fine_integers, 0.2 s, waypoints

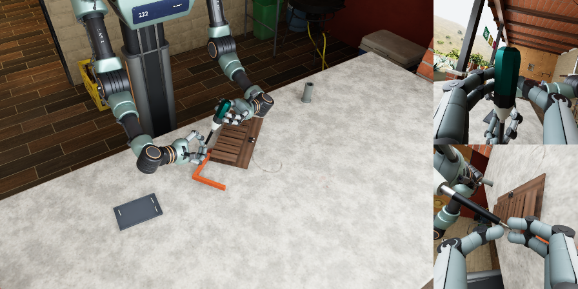R 518 -69 117, -13 93 -36, 48 -25 -84, 4, tips 0 -11 129, 12 10 130, -12 10 131. L 544 -9 262, 19 -91 37, -97 -11 22, 27, tips 0 23 145, 12 -21 147, -12 -22 146. Base. Camera 1252 -496 964, -59 39 -70, 55 84 0
51760,-6908,11671,-18550,-5731,-2135,391,0,-1114,12914,1152,1022,13048,-1151,953,13075,54358,-916,26162,10985,-6933,13326,2699,0,2264,14476,1151,-2116,14674,-1152,-2174,14592,0,0,0

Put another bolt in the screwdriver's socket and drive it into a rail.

51818,-7184,11671,-18577,-5738,-2152,761,0,-1286,12941,1152,1066,13070,-1152,1032,13102,54358,-916,26562,11043,-6866,13311,1204,0,-333,13282,1152,274,13680,-1152,8,13718,7,-2,-2
